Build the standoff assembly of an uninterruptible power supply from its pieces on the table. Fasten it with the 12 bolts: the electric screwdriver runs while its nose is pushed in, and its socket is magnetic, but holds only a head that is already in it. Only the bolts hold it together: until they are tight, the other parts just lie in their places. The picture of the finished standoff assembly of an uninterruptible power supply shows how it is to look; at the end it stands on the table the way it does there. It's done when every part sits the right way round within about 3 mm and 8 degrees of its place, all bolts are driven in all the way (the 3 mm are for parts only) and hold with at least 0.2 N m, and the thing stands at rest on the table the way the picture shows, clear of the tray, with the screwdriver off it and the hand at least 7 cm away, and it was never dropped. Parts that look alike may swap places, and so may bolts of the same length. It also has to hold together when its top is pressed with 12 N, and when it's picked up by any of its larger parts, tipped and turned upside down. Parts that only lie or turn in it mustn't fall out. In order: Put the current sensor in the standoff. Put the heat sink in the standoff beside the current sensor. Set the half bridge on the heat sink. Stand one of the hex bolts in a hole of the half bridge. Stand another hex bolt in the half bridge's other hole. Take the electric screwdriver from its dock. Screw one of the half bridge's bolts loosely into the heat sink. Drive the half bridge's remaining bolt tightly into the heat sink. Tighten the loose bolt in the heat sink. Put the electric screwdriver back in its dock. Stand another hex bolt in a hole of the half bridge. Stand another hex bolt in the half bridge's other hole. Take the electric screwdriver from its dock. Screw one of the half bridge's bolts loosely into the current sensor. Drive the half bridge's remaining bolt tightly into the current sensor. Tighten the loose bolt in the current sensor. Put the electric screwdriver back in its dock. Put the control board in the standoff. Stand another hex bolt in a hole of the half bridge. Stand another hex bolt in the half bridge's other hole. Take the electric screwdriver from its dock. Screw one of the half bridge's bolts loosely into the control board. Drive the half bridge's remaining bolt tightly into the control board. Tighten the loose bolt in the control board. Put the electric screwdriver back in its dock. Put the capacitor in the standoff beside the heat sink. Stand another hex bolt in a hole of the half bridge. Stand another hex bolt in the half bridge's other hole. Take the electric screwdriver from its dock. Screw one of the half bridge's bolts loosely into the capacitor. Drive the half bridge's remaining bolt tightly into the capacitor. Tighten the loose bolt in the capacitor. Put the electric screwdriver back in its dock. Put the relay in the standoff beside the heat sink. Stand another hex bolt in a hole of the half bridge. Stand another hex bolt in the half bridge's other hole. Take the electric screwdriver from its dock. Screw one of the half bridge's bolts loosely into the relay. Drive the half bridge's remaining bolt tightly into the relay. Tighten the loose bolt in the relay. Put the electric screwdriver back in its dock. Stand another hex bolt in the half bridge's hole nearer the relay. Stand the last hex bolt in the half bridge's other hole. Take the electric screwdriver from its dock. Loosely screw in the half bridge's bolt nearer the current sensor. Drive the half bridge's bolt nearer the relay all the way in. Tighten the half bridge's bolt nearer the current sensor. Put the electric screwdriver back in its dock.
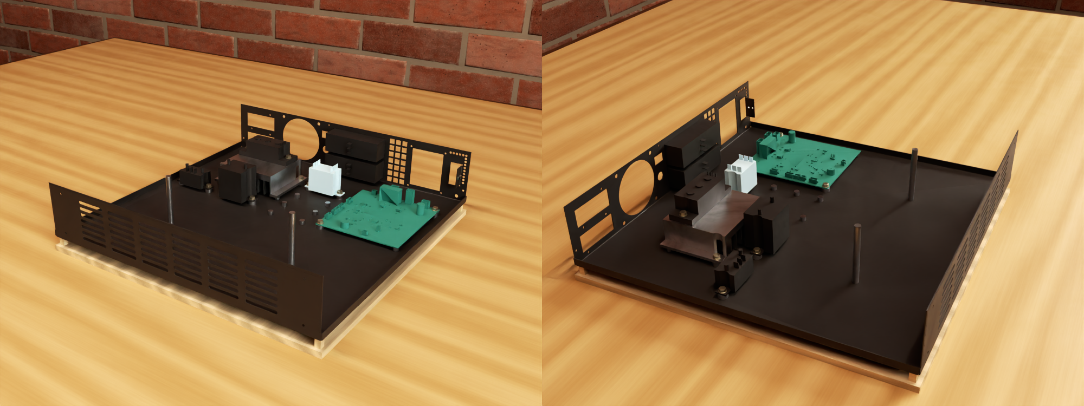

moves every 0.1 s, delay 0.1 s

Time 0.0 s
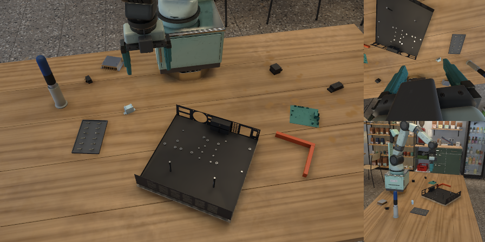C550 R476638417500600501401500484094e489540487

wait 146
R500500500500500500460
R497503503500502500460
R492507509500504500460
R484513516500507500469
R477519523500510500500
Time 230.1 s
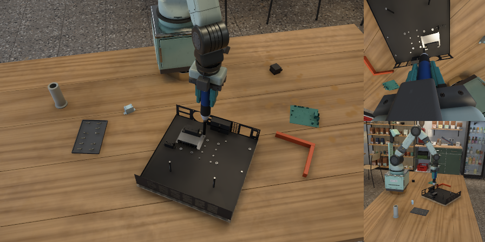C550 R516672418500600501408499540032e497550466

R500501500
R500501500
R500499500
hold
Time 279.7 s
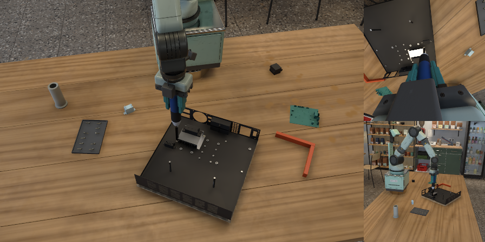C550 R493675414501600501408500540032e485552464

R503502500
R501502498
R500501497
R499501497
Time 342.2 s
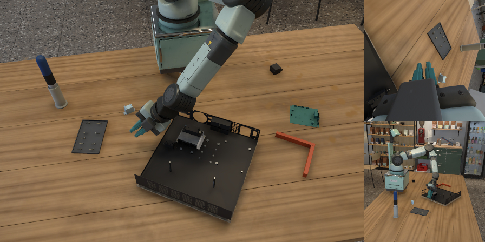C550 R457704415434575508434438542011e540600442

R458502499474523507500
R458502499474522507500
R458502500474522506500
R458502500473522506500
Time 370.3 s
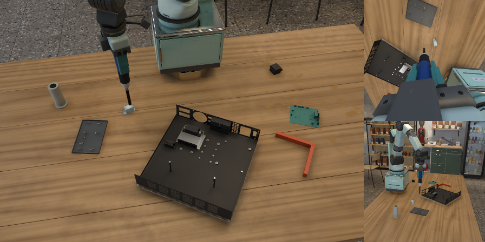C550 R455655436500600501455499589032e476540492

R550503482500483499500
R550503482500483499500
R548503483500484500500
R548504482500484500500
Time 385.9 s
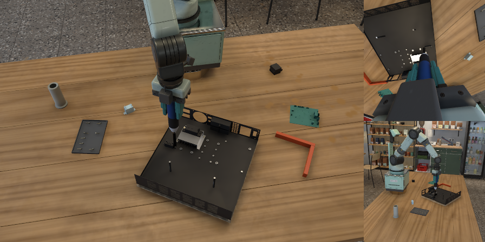C550 R491674408500600501408500539032e477556461

hold
R500501500
hold
R500501500
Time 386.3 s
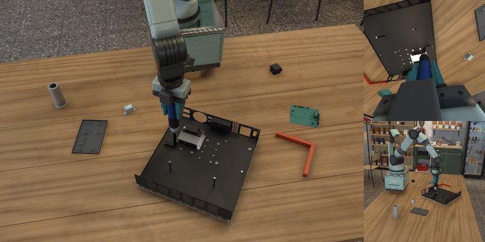C550 R491674408500600501408500539032e477556461

R500501500
R500502500
R500499500
hold
hold
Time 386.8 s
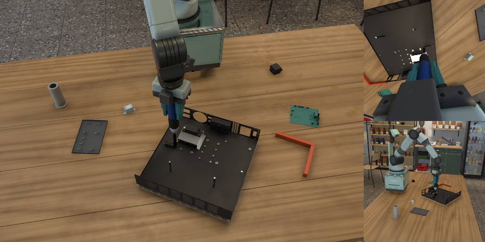C550 R491675408500600501408500539032e477556461

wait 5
R500500500
R500501500
R499502501
R498502501
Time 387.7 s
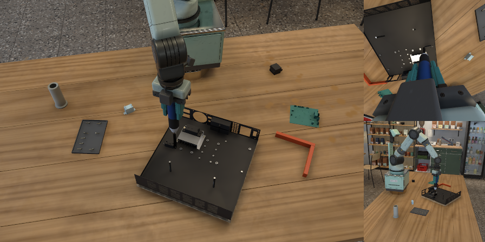C550 R491675408500600501408500539032e477556461

R499501502
R501501502
R502501502
R502502501
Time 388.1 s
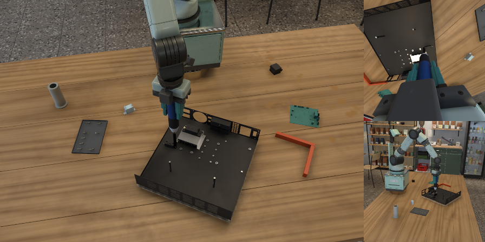C550 R491675408500600500408500539032e477556461

R502502499
R502501498
R500501498
R499502498
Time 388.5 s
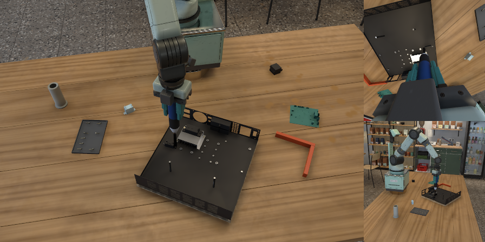C550 R492675408500600501408499539032e478556461

R498502498
R497501500
R497501501
R498501503
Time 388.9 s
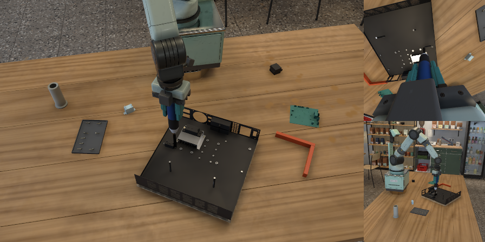C550 R491675407501600501408500539032e477556461

R499501503
R500501504
R501501503
R502501501
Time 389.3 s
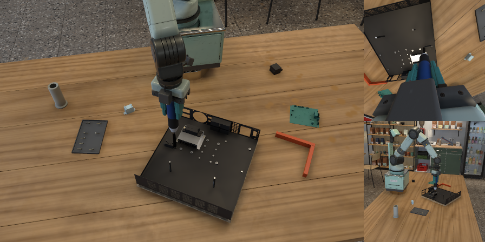C550 R491675408501600500408500539032e477556461

R501501499
hold
R500500499
hold
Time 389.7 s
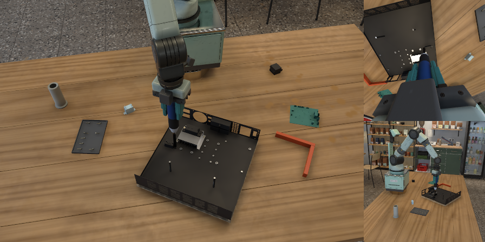C550 R491675408500600500408500539032e477556461

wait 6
R500501500
R500502500
R500504500
R500504500
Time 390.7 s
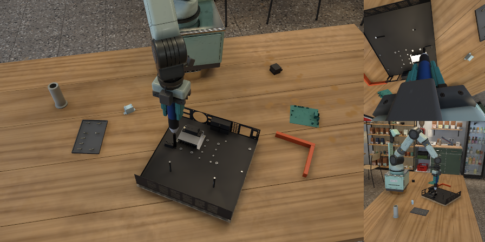C550 R491675408500600501408500539032e477556461

R500504500
hold
hold
hold
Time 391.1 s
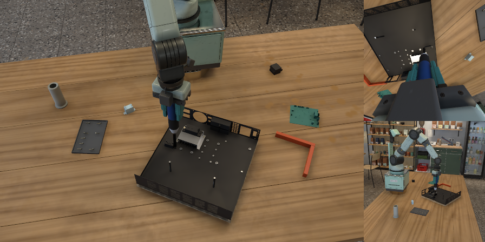C550 R491676408500600501408500539032e477556460

hold
hold
hold
hold
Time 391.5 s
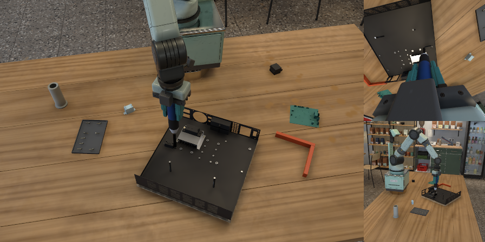C550 R491676408500600501408500539032e477556460

hold
R500501501
R500499501
R500499500
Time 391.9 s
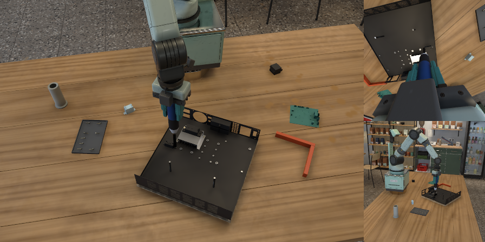C550 R491676408500600501408500539032e477556460

R500500500
hold
hold
hold
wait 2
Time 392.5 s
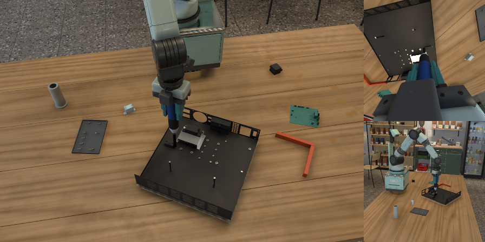C550 R491675408500600501408500539032e477556461

hold
R500499500
R500498500
R500496500
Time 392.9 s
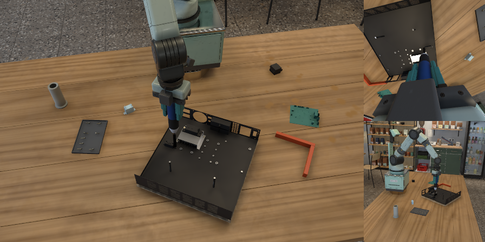C550 R491675408500600501408500539032e477556461

R500494499
R501492498
R503492498
R503491499
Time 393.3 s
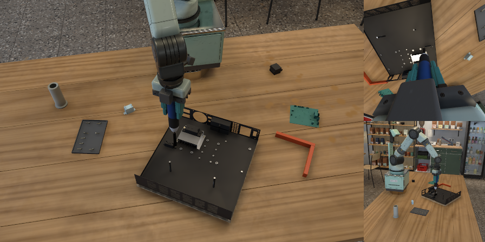C550 R491673407500600501408500539032e477555461

R502490500
R502487501
R502484505
R505481515
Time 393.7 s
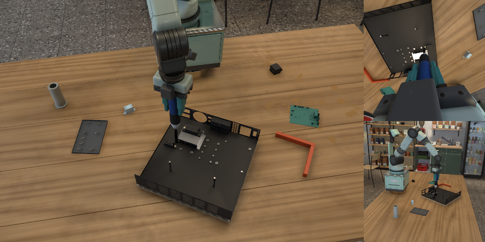C550 R493668408500600501408500539032e478554464

R508482525
R509486528
R509493526
R506501518
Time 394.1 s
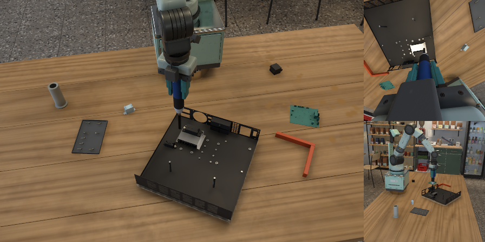C550 R495662417500600500408500539032e481547474

R504505510
R502504504
hold
hold
